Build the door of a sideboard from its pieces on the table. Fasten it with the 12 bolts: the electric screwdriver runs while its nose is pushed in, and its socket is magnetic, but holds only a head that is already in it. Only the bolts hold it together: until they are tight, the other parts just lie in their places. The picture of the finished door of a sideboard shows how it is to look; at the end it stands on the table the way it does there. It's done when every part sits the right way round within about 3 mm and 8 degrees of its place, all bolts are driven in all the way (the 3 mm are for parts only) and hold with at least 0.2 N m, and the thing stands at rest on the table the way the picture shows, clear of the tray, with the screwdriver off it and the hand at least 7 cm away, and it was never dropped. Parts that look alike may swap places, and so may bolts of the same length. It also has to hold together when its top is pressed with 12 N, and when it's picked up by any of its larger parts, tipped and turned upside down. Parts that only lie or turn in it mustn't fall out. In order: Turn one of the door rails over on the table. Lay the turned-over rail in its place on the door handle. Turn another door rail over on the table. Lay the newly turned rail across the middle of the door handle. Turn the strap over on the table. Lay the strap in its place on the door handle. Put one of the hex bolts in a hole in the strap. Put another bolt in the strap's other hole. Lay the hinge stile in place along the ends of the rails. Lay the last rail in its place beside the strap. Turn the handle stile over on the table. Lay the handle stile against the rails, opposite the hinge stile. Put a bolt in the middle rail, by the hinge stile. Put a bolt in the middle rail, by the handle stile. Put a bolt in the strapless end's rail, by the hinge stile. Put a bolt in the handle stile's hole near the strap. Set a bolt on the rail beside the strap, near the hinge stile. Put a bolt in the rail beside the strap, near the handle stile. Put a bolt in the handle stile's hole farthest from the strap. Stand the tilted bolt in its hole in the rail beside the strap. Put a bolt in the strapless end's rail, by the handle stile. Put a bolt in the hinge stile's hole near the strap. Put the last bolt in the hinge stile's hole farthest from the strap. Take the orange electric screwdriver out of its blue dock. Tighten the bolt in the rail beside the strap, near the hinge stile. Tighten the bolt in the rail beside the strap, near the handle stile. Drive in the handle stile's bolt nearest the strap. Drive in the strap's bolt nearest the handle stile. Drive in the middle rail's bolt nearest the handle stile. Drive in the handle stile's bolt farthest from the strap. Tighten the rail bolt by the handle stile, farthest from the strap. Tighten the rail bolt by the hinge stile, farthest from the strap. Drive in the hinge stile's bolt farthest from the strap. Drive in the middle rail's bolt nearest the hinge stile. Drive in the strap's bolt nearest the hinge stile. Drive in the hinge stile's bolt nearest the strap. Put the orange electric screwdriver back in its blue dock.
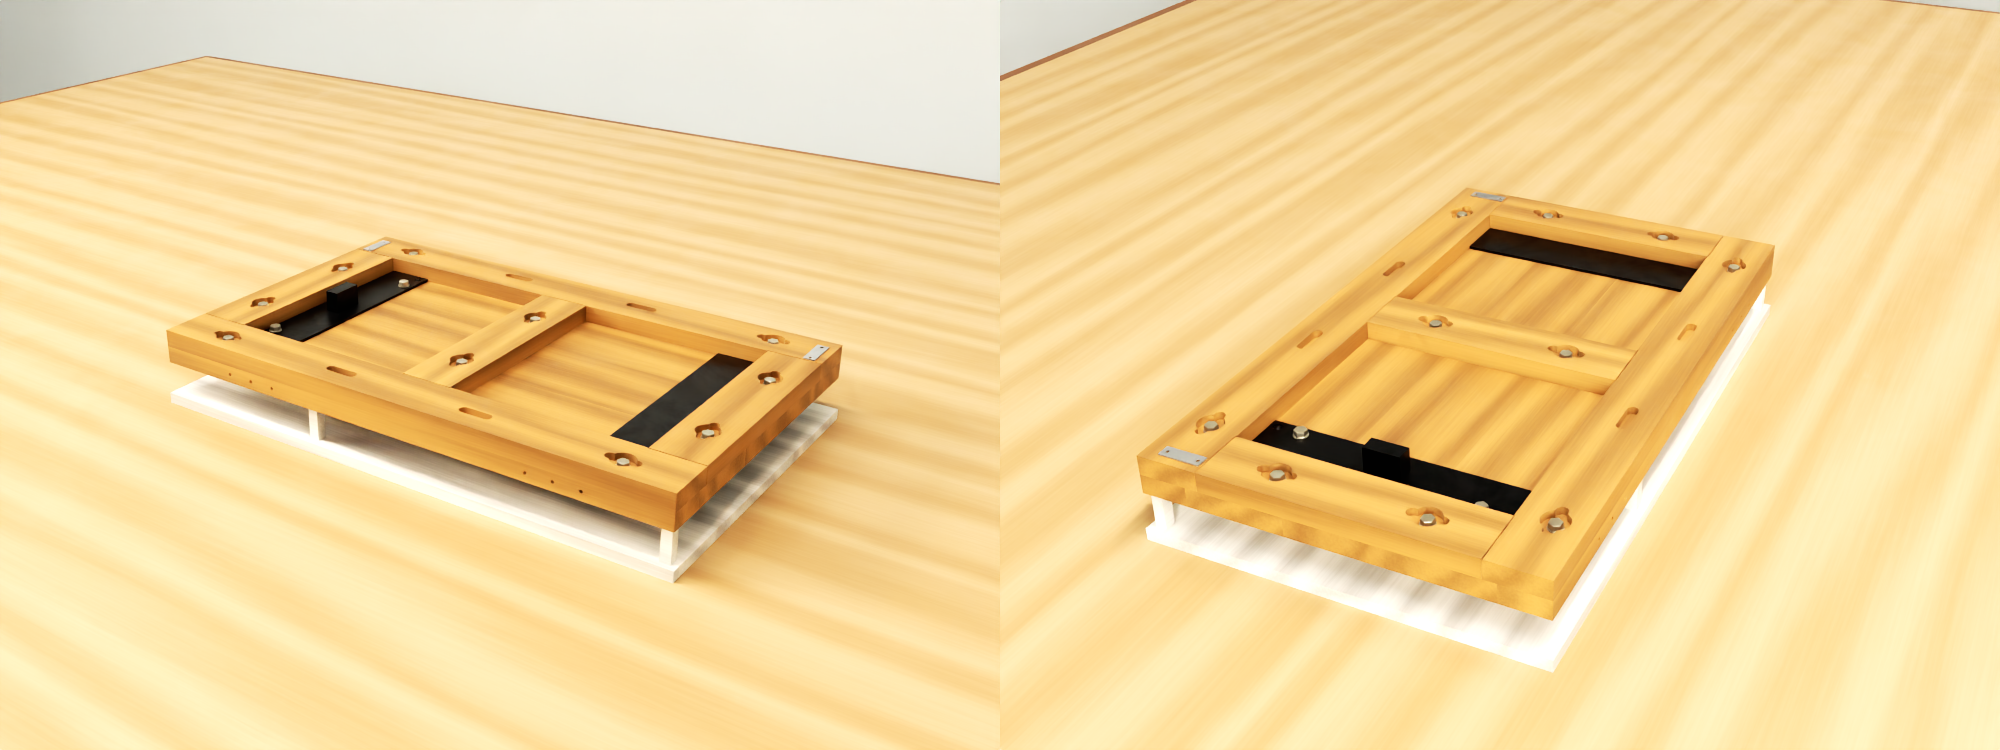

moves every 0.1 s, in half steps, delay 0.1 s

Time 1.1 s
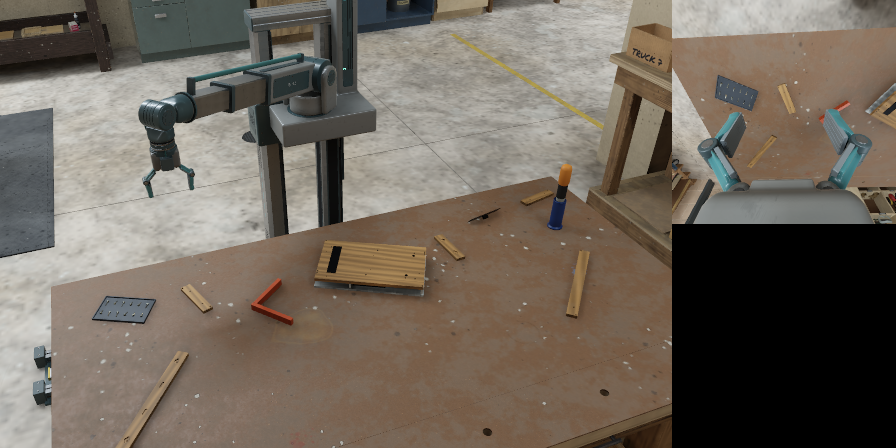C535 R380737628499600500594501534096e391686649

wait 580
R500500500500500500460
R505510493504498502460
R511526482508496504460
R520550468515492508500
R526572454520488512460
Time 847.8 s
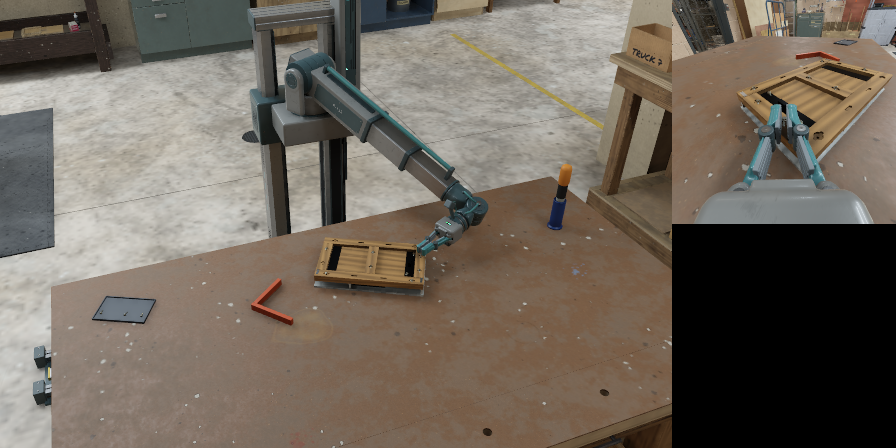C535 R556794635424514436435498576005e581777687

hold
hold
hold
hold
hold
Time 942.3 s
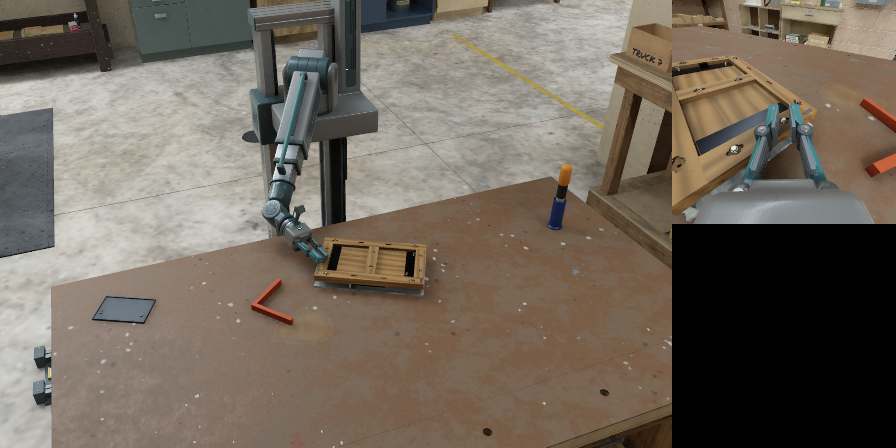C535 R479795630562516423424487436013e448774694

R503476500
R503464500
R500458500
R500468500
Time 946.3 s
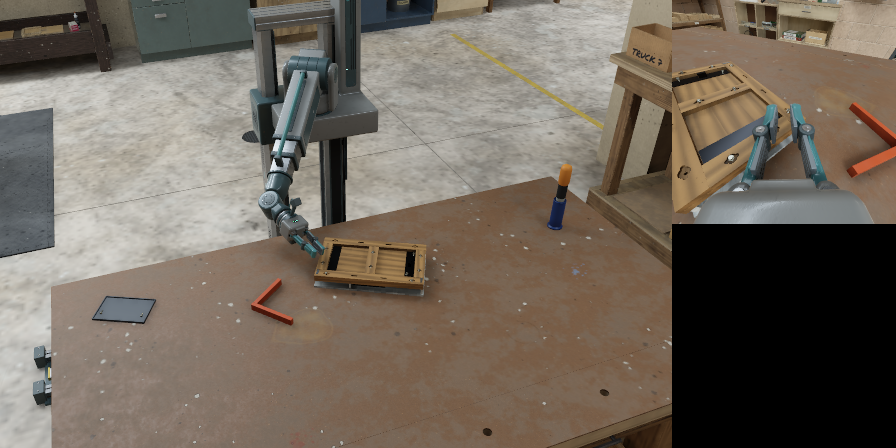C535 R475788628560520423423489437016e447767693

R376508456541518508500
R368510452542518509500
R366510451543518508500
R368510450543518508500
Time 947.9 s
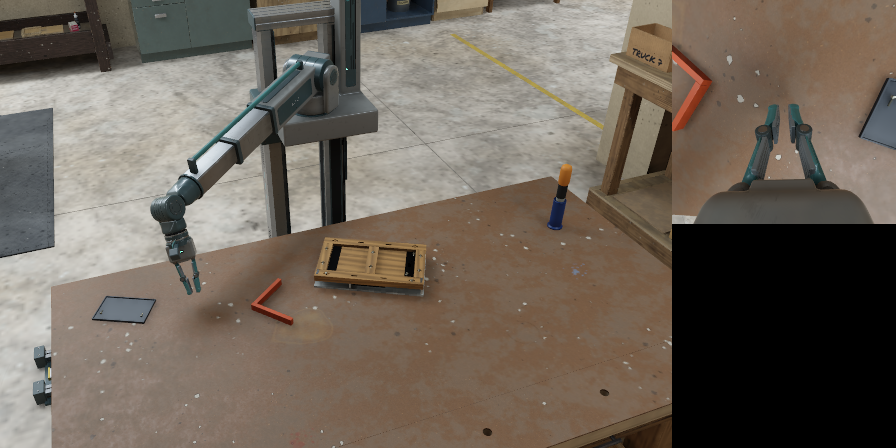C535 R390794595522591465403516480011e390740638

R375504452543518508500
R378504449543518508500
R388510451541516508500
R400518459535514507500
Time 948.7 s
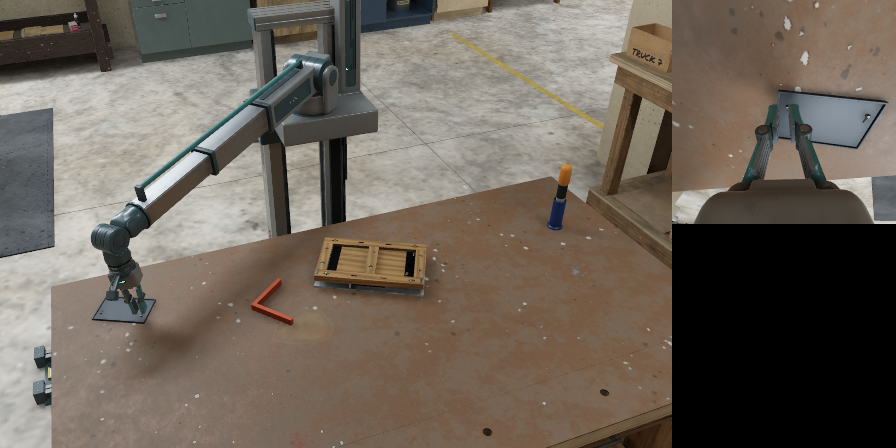C535 R358799581512599500401512502011e362740603

hold
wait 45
R500502500
R499508498
R499514498500502503500
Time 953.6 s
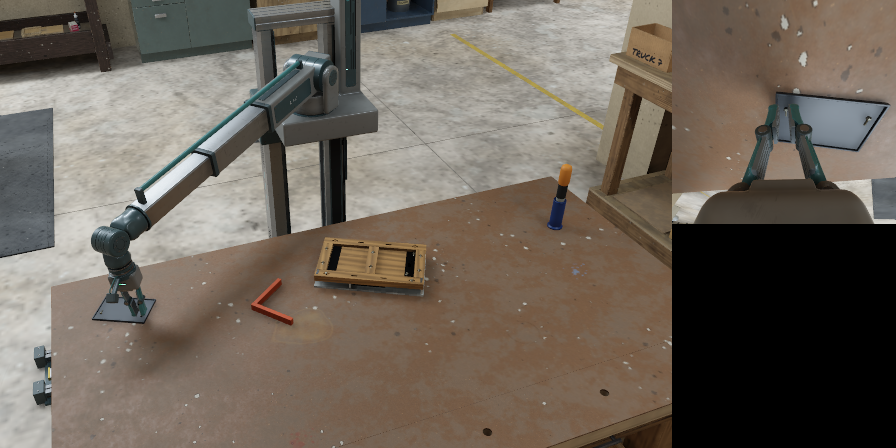C535 R357800581512599500401512502011e362742603

R497518497
R499516498
R499516498
R500514500
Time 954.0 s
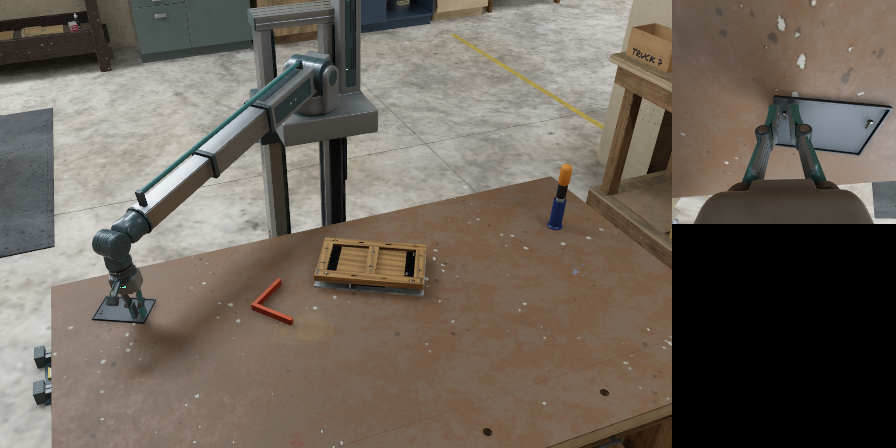C535 R357803581511599500401511503011e362745602

R502510499
hold
hold
hold
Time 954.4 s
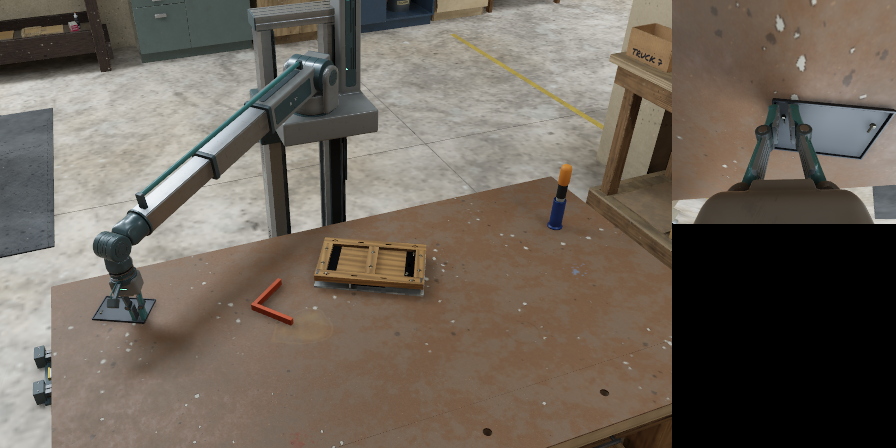C535 R357804581511599500401511503011e362745602

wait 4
R500502500500500500494
R500502500500500500494
R500502500500500500494
hold
R497504500
R494504502
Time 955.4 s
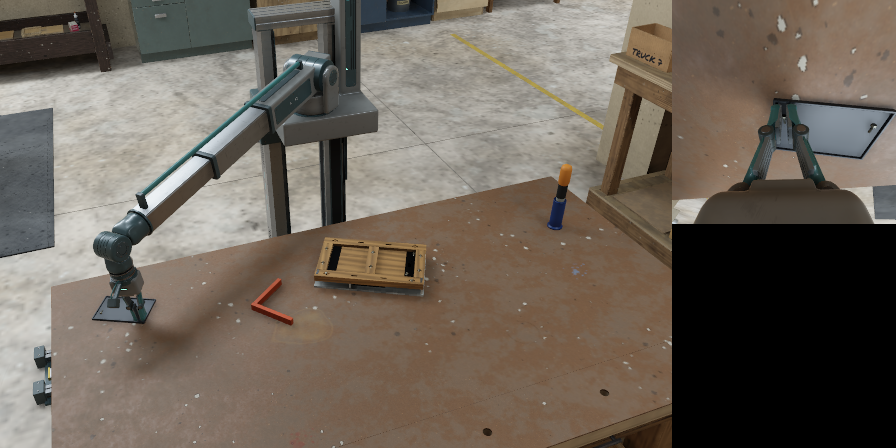C535 R357804581511599500401511503005e363745602

R490506506
R485508510500500500506
R482508513
R503500497
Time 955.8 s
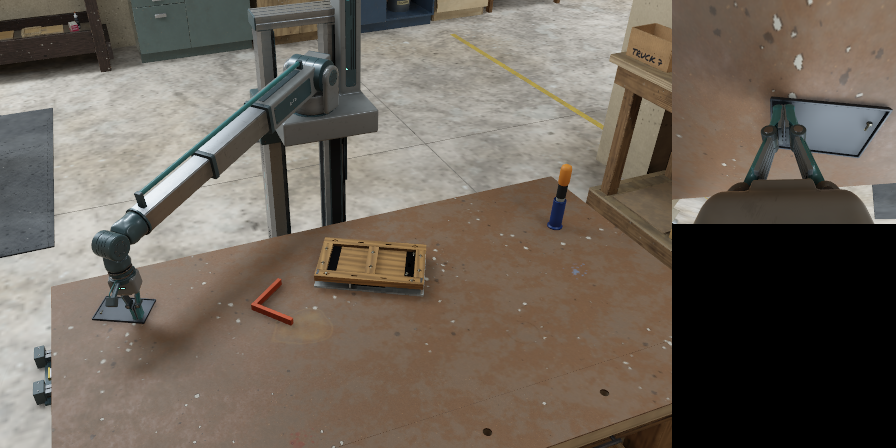C535 R356804581511599500401511503001e361745603

hold
hold
hold
hold
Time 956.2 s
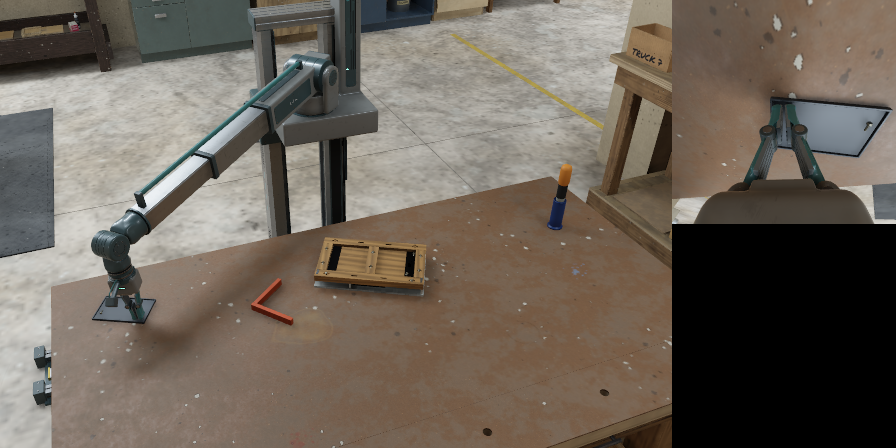C535 R356804581511599500401511503003e362745603

hold
hold
R500500500500500500508
hold
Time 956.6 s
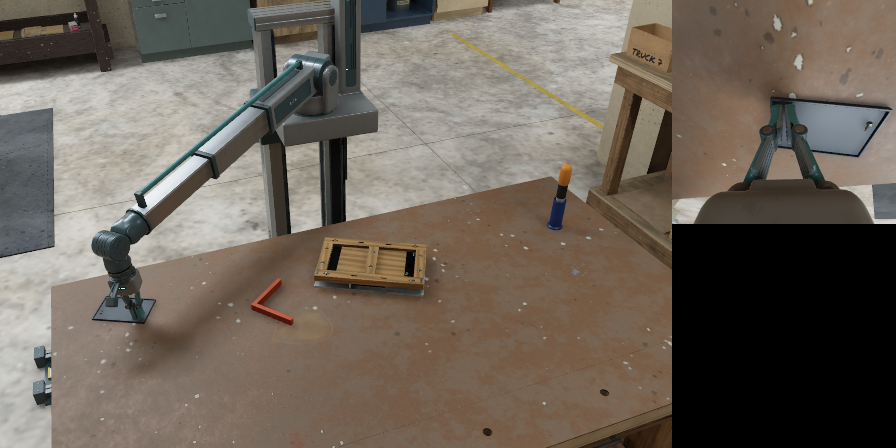C535 R356804581511599500401511503003e362745603

hold
hold
hold
R500496500
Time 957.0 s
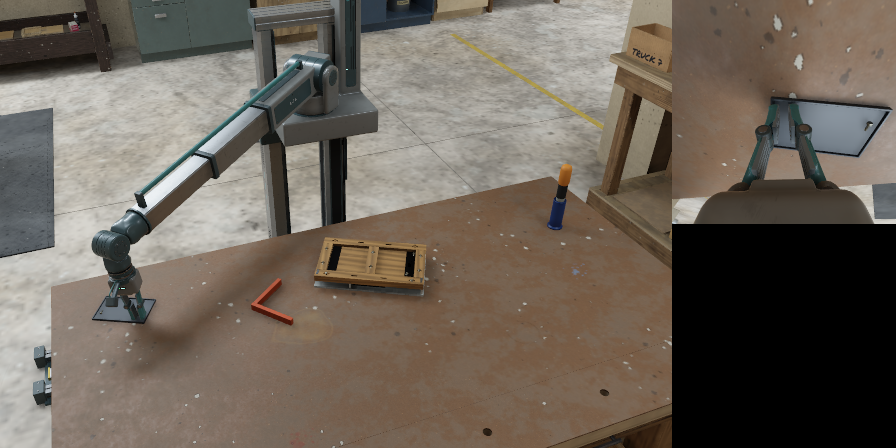C535 R356803581511599500401511503011e362745603

R500490500
R500482500
R497480500
R497482500
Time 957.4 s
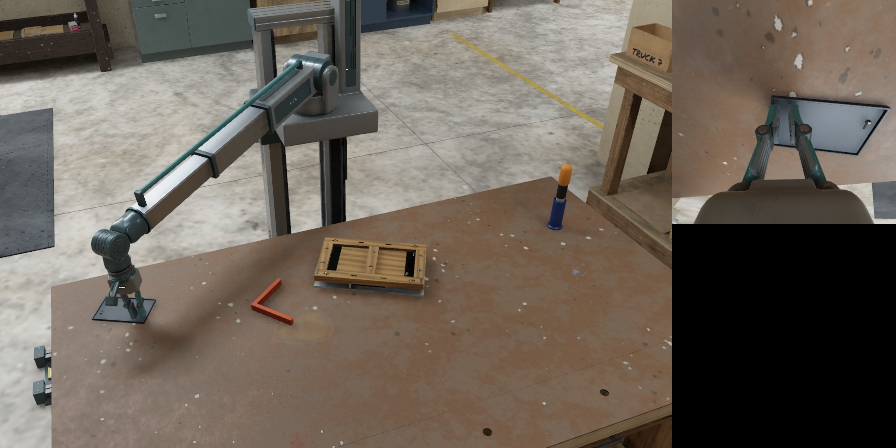C535 R356802581511599500401511503011e362743603

hold
hold
hold
hold
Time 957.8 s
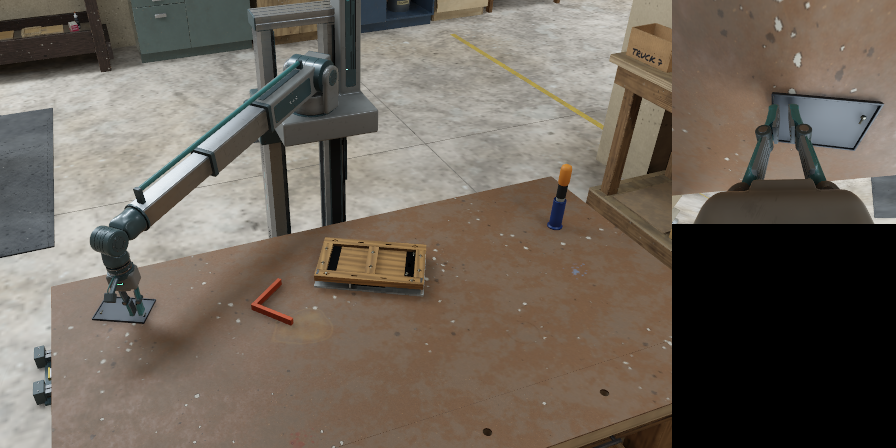C535 R356800581511599500401511503011e362742603

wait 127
R497500500
R477496504500500506500
R450492506502502512500
R417484513501504520500
R394480517502504527500
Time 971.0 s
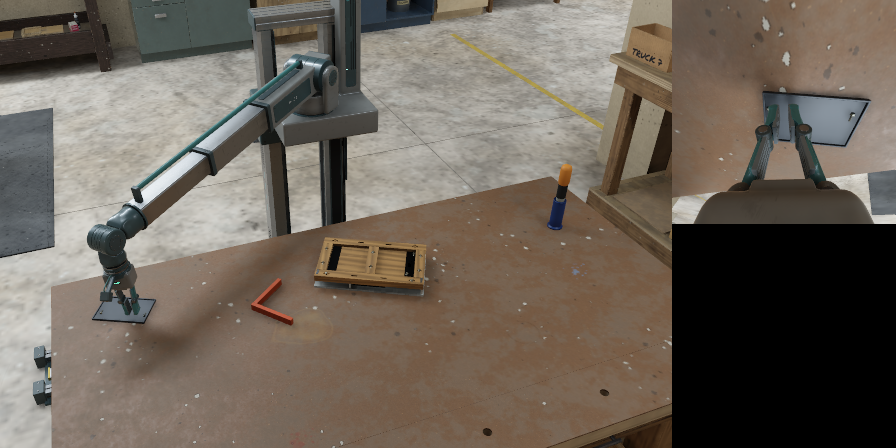C535 R349799582505600500400505504011e358740603

R386484518502504530500
R391494514502504527500
R420514508501502520500
R453530503500502513500
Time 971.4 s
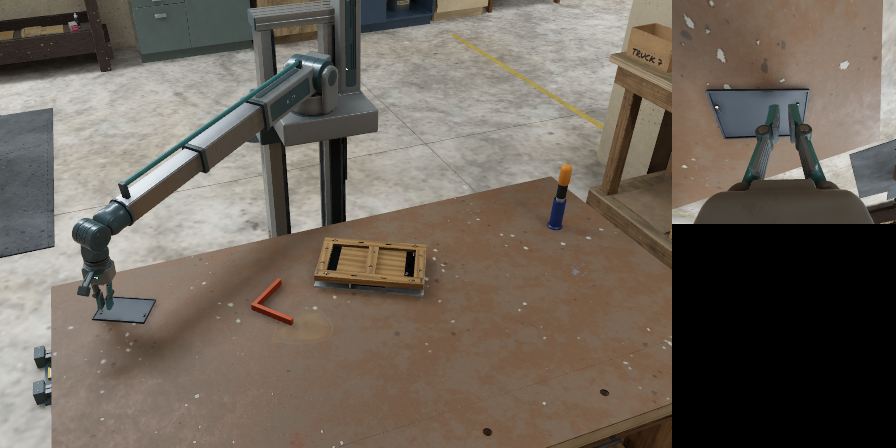C535 R331797584490600501401490506011e349739605

R483530501
hold
R498504501501500502500
R500500500
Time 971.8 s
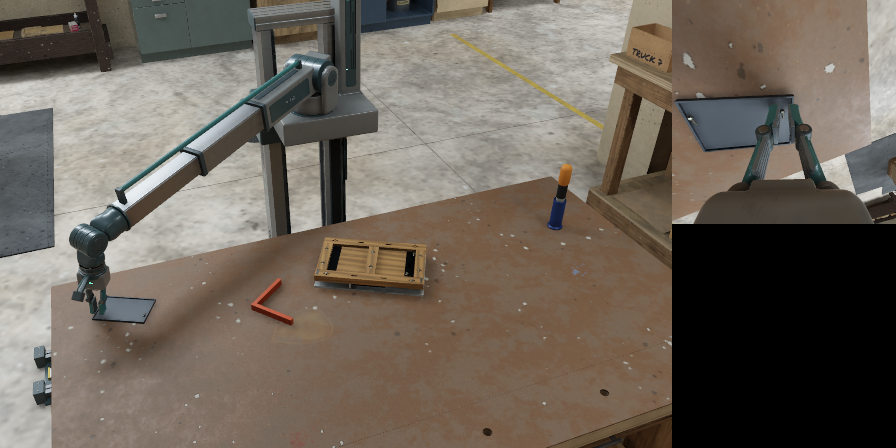C535 R329801584488599501401487507011e349743605

hold
hold
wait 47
R501506502500498500500
R503514500500494500500
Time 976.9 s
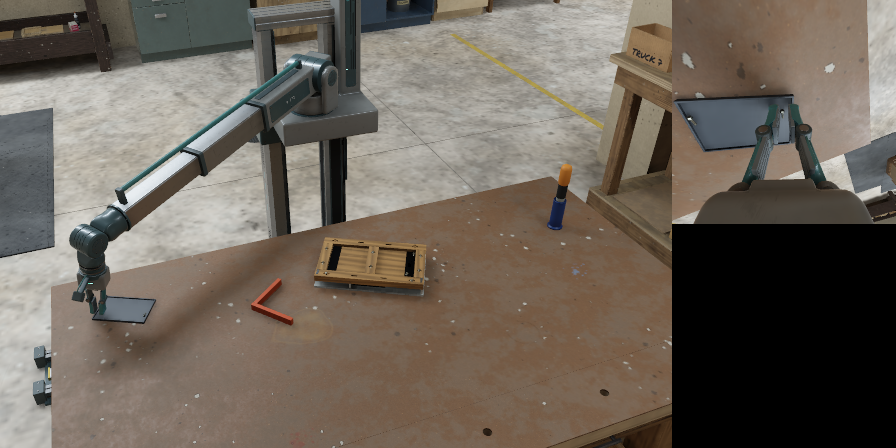C535 R329801584487599501401487506011e349743604

R503520500
R503520500500494500500
hold
R500508500
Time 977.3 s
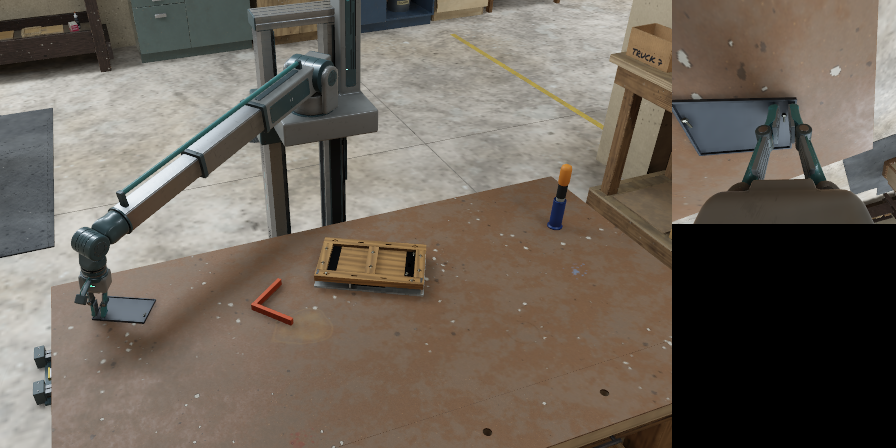C535 R329804584487599501401487503011e349745604

hold
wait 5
R500500500499500498496
hold
hold
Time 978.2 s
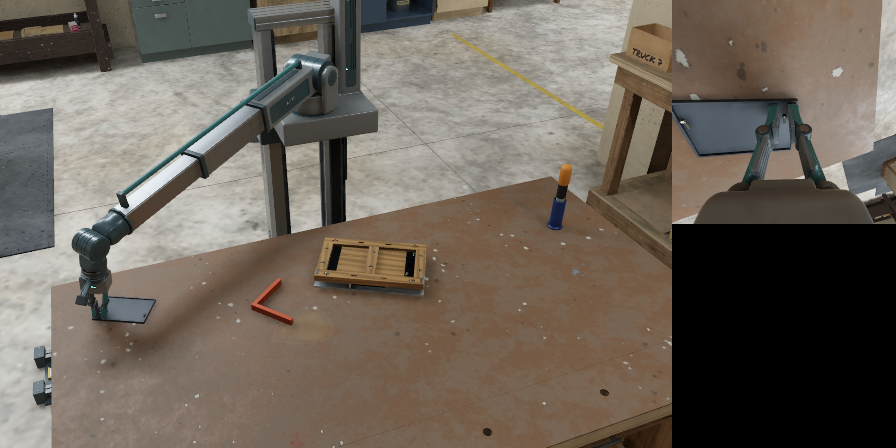C535 R330804584487599501401487503011e349746605

hold
hold
R503500503
R507500505501500502497
R514500507
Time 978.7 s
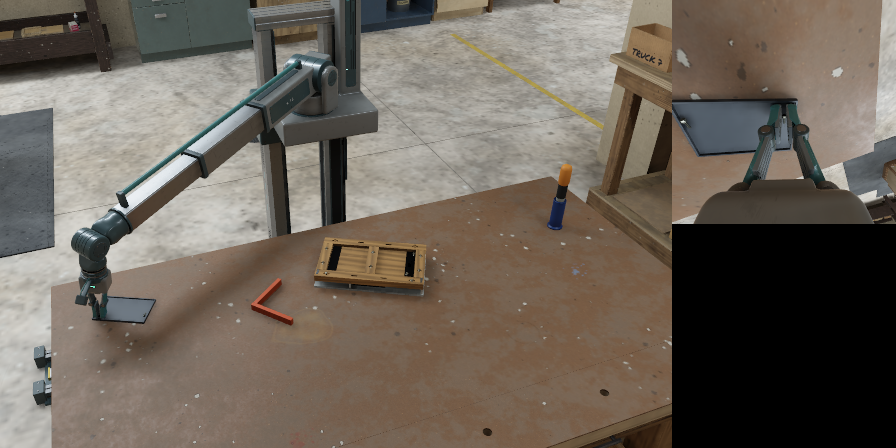C535 R330804584488599501401488503006e349746605

R516500507
R514500504
R507500502500500500505
hold
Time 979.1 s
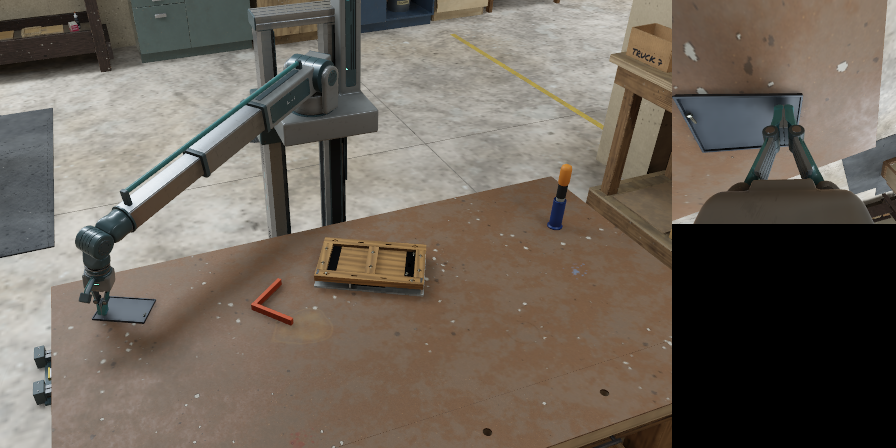C535 R332803586487599501401487503000e352745606

hold
hold
hold
hold
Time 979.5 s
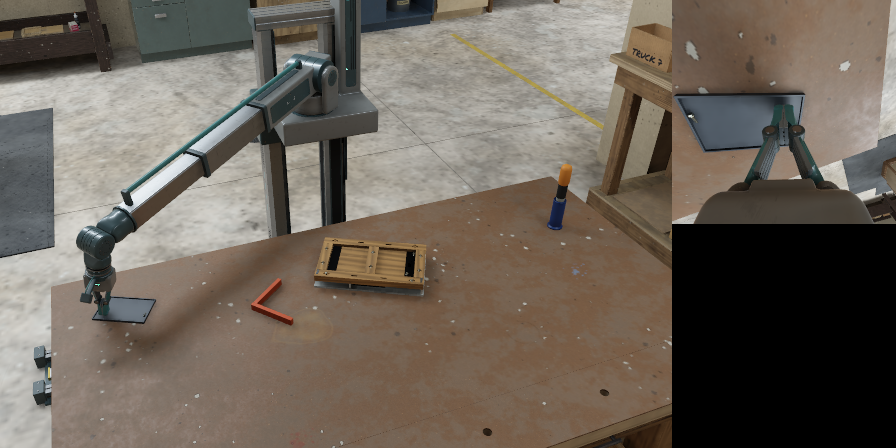C535 R332804586487599501401487503000e352745606

R499504498500500497500
R499500498499500490500
R497502497499500480500
R496504495499502477500
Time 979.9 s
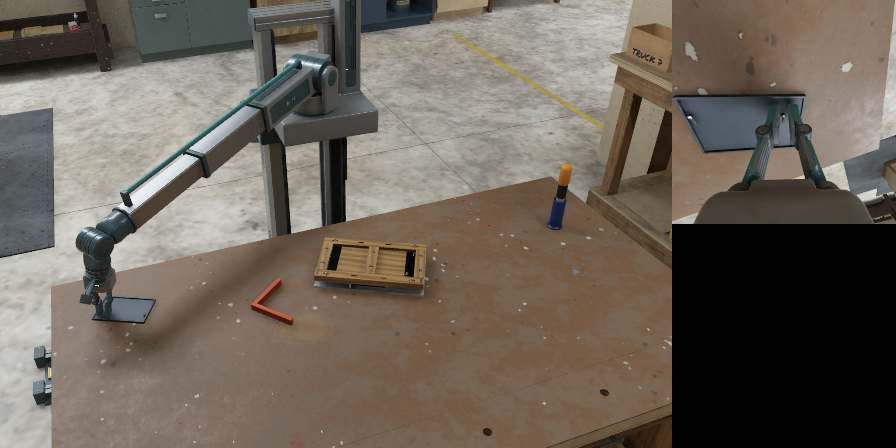C535 R332804586489599501401489503011e351746606

R495506497499502483500
R496504498499502490500
hold
hold
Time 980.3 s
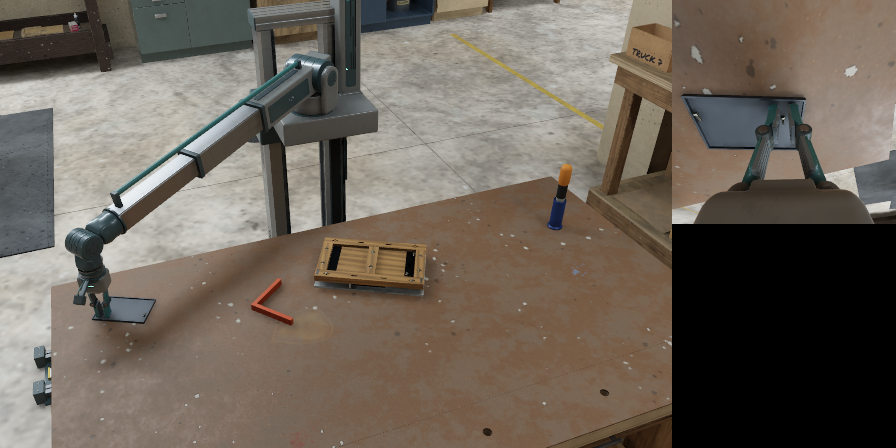C535 R331805585500600500400500504011e344746605

hold
hold
hold
hold
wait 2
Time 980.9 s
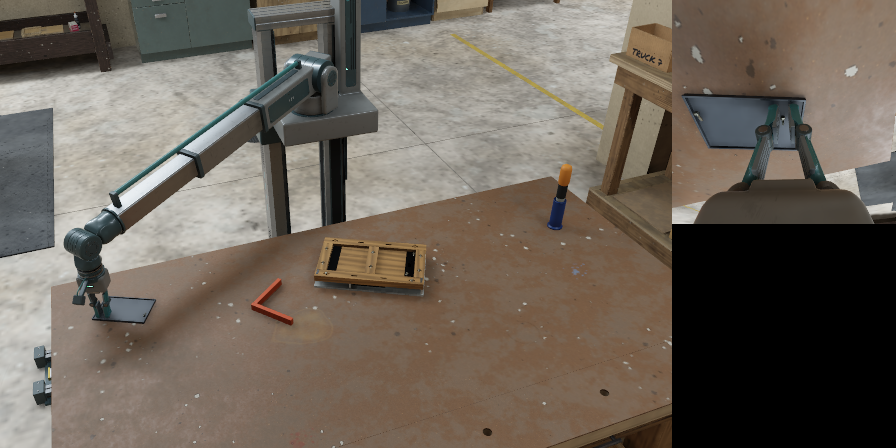C535 R331805585500600500400500504011e344746605

hold
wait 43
R500500497
R500498497
R502496496
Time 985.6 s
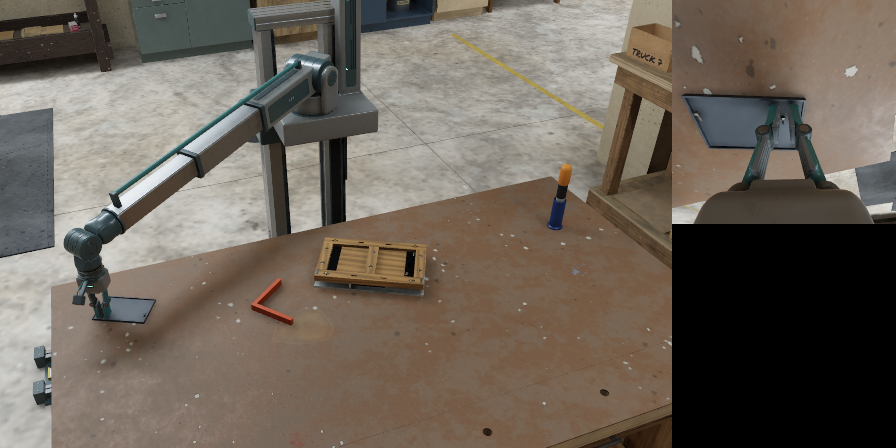C535 R331805585500600501400500504011e344746605

R502498496
R503500497
R502504499
hold
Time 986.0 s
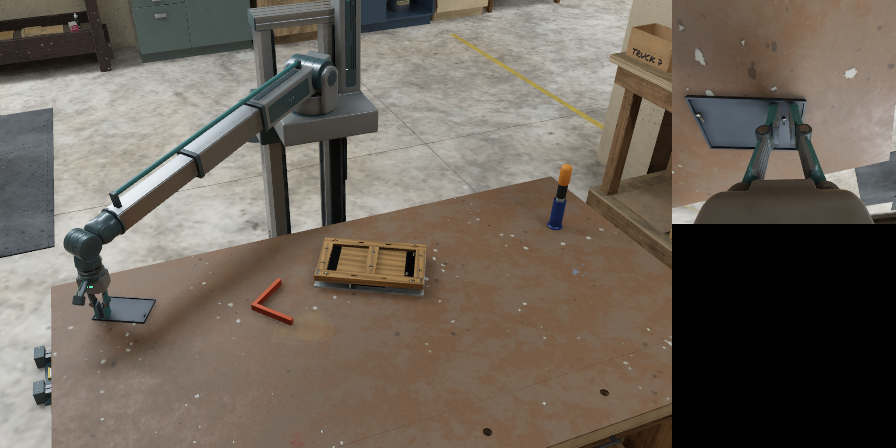C535 R332805584500600501400500504011e345746604

hold
R500502500
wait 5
R500502500500500500495
R500502500500500500495
R500502500500500500495
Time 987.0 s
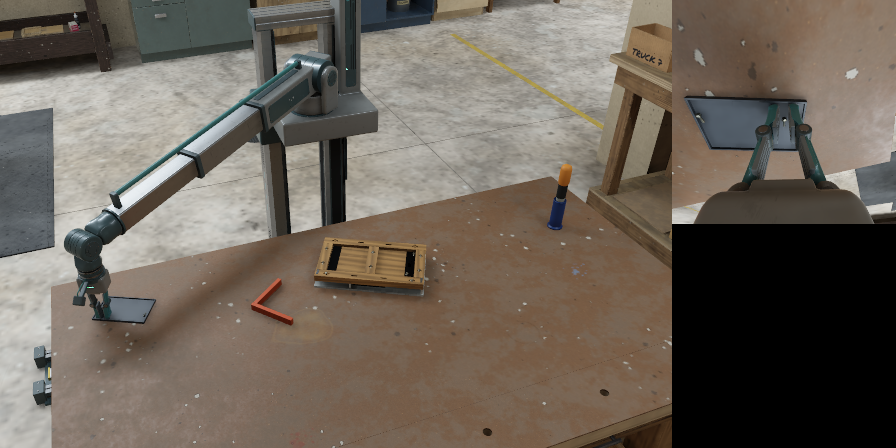C535 R332805584500600500400500504009e345746604

hold
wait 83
R500500500
R503482500
R508462504499498498500
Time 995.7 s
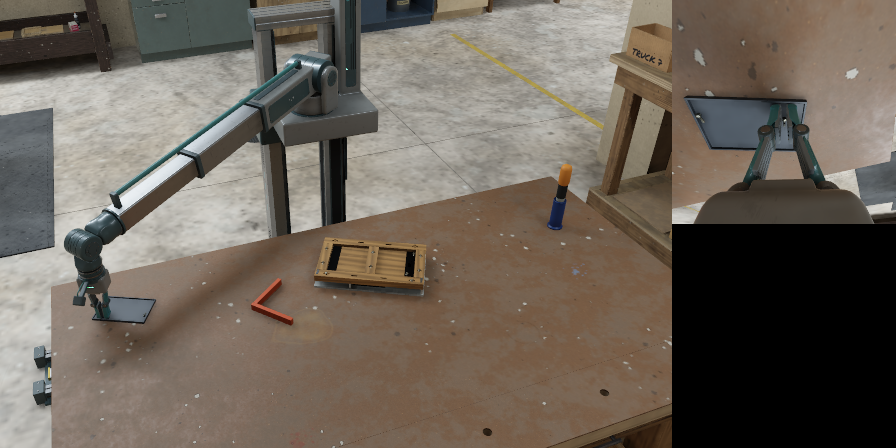C535 R332805584500600501400500504006e345746604

R537456513493496498500
R570466524488492495500
R604482533481490493500
R621488534478488493500
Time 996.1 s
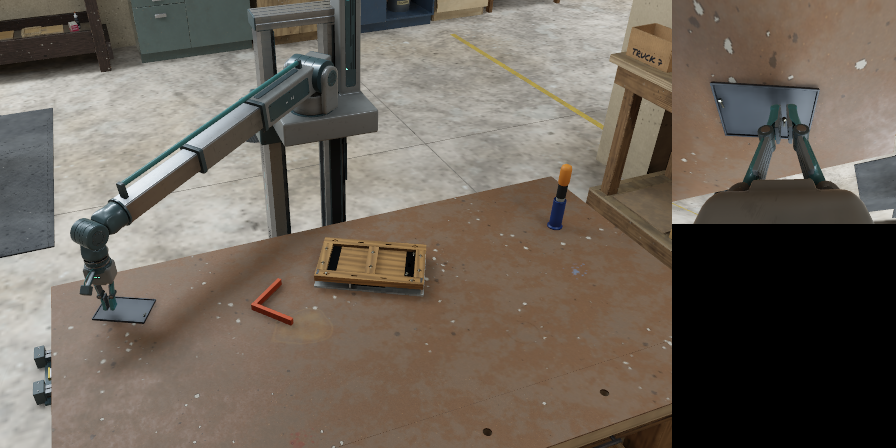C535 R341799587502600495400502500006e353740611

R631492533477486491500
R635494529477486491500
R635494529477486488500
R631494531477486488500
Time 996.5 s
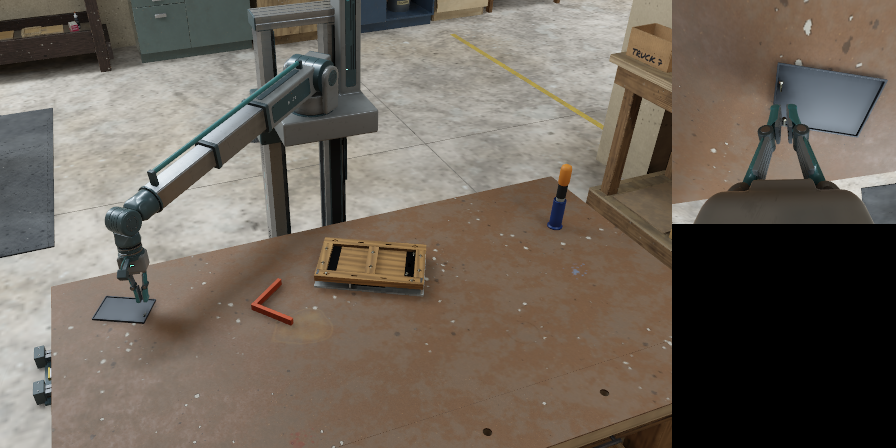C535 R364797593508598482401507491006e371740625

R629490535475486489500
R630490539475486489500
R630488545477486491500
R630488545478486490500
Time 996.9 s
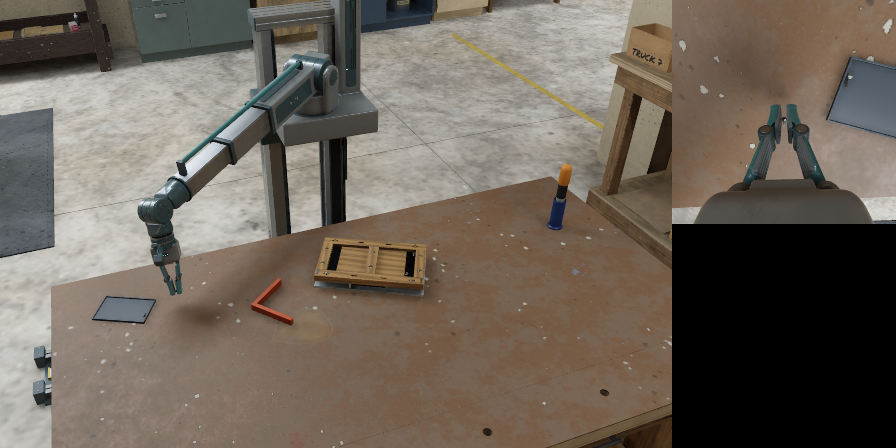C535 R383796599515594471402511483006e383740635

R631488540478486490500
R632486535477488488500
R632488532475488489500
R631490531475486489500
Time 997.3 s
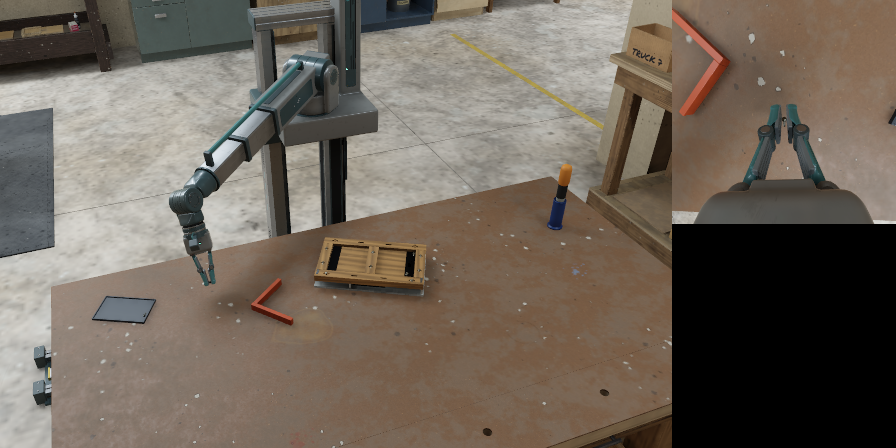C535 R405794606523589460404513474006e400741649

R629494532475486489500
R628494536475486489500
R631492540477486488500
R636490542478486490500
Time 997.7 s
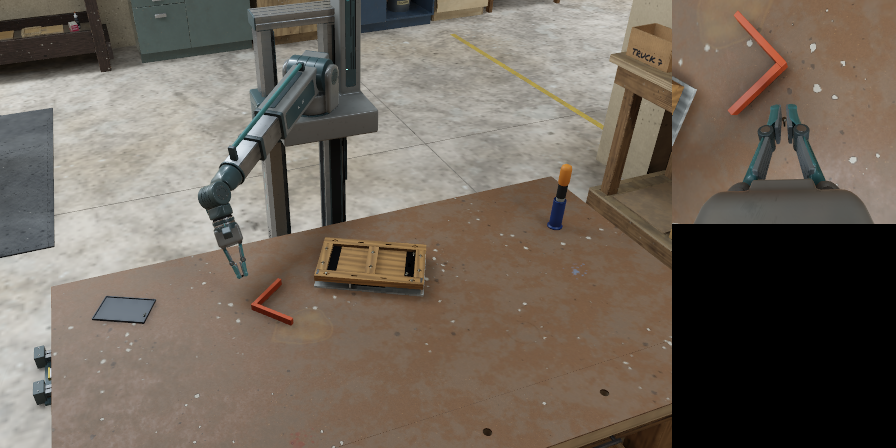C535 R427793611532581450408514464006e416743660

R636490539478486490500
R633488536477486491500
R632486538475486489500
R630486539475486489500
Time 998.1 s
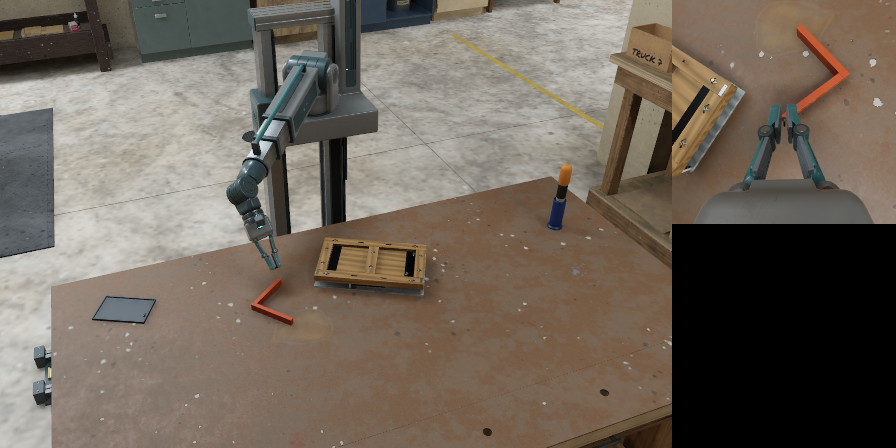C535 R450791618540571443412514455006e431745672

R629488537475486489500
R629488535475486489500
R629490535477486488500
R632490535477486488500
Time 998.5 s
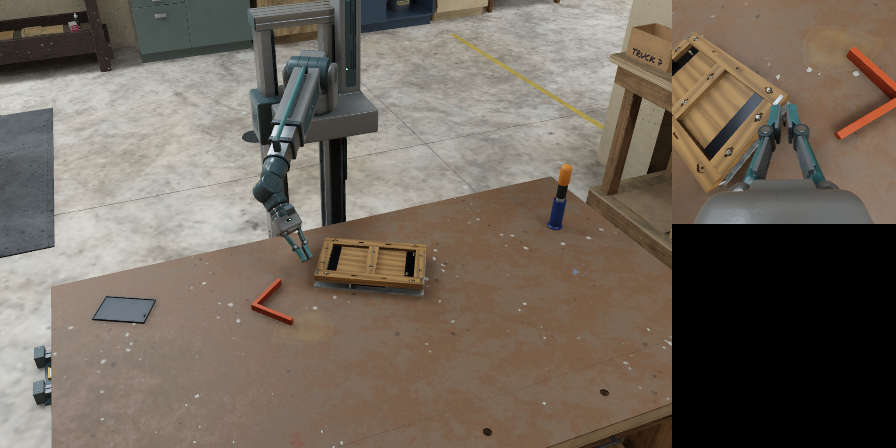C535 R474789625550559437417512445006e450749684

R630488536478486490500
R632486538477486491500
R634486541477486491500
R636490542475486489500
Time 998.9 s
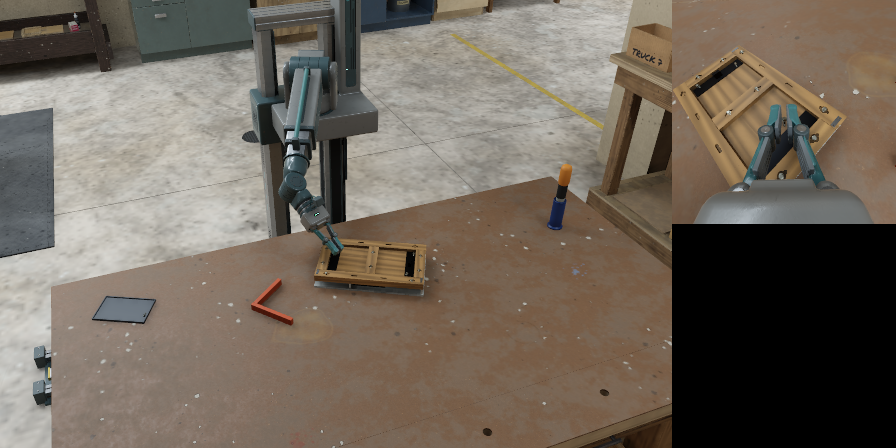C535 R494787631557549434422509438006e461751690

R636492542477486488500
R633496542477486488500
R634494541475486489500
R633494539475486489500
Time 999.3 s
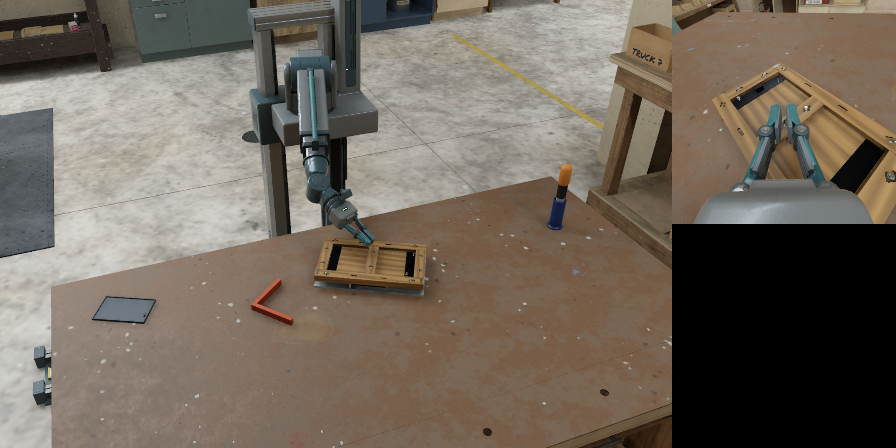C535 R517786638565536433427505431006e476756698

R630492536477486491500
R624492534478486490500
R604502530481488493500
R580518524486490493500
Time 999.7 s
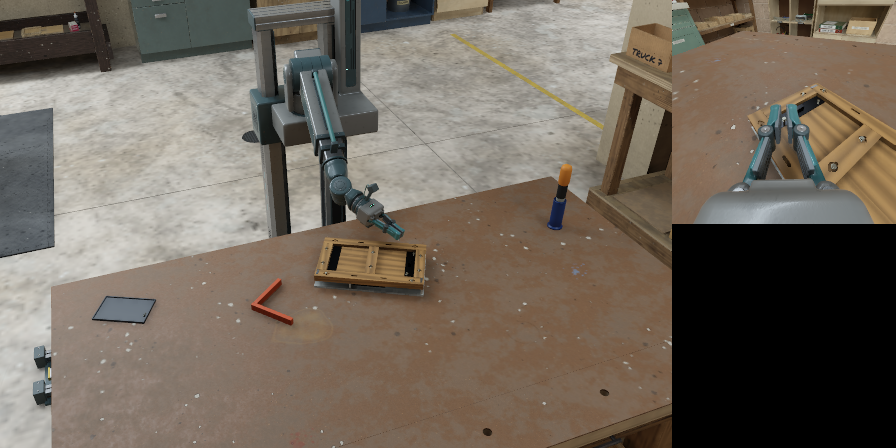C535 R540785645573521435433498425006e493762703

R550534513490494495500
R528544505
R511536501
R506520500500498500500
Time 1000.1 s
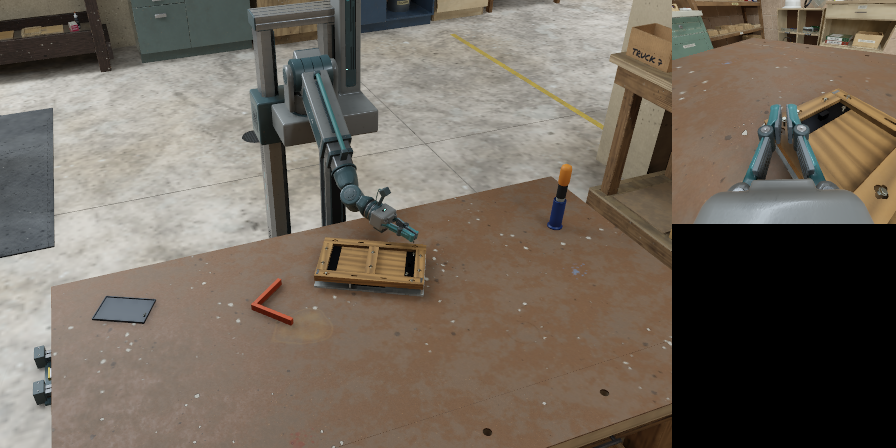C535 R547791647575517436435496424006e498769703

hold
R500500500
hold
hold
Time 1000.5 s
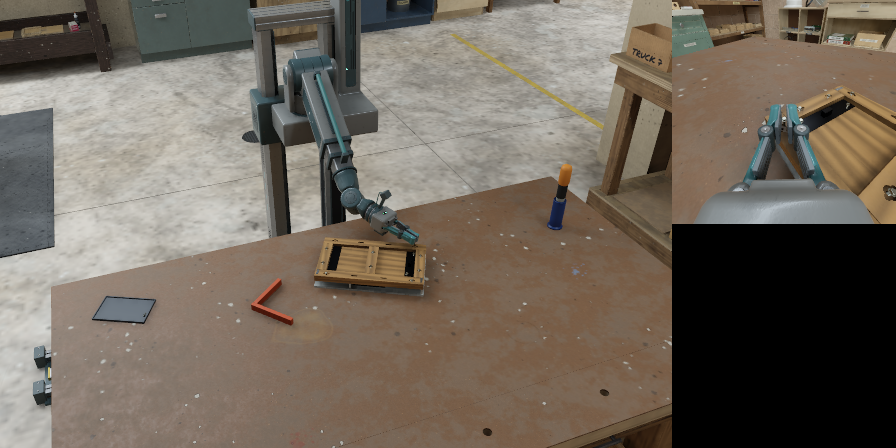C535 R547792647575517436436496423006e498770703

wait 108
R501504502
R503510503
R503514503
R501516502
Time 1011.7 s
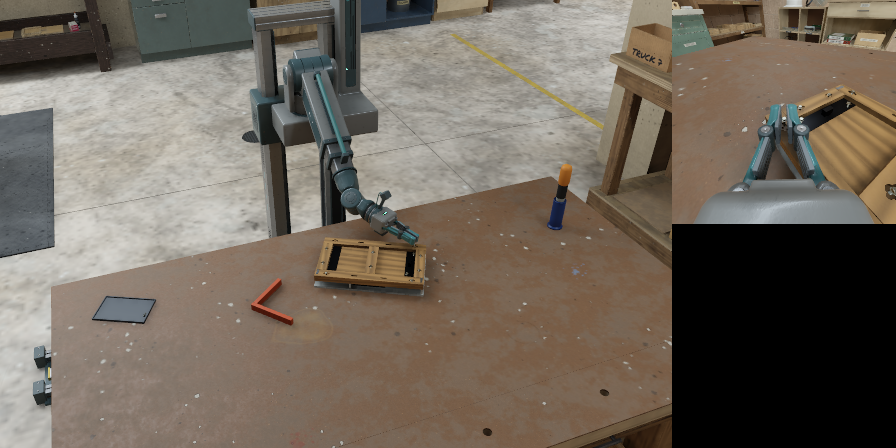C535 R547792647575517436436496423006e498770703

hold
R498506501
hold
hold
hold
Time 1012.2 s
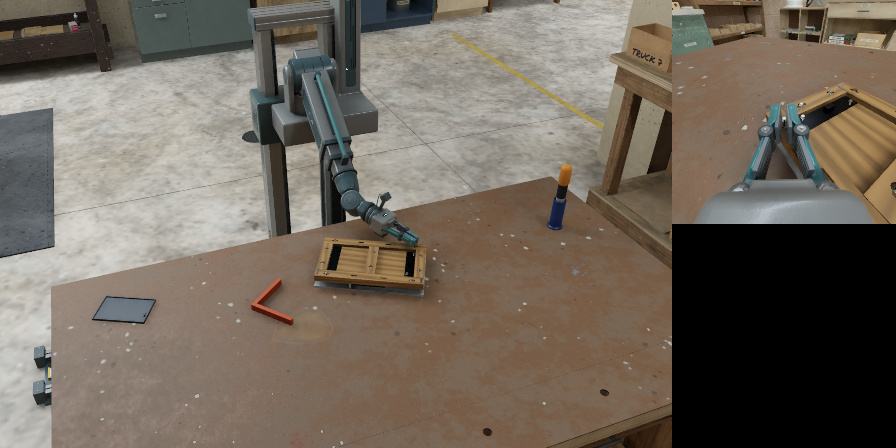C535 R548794647575517436436496423006e498772703

hold
hold
hold
hold
